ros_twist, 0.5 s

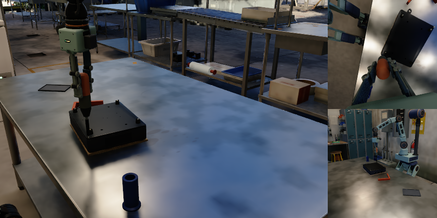R 416 -148 231, 0 4 -100, 86 51 2, 36. Base. Camera 85 -1018 532, 54 75 -38, 81 -59 -1

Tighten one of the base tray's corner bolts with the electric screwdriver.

twist: {linear: {x: 0.000, y: 0.000, z: -0.002}, angular: {x: 0.00, y: 0.00, z: 0.00}}
gripper: {position: 0.027}
cmd_vel: {linear: {x: 0.000, y: 0.000}, angular: {z: 0.000}}
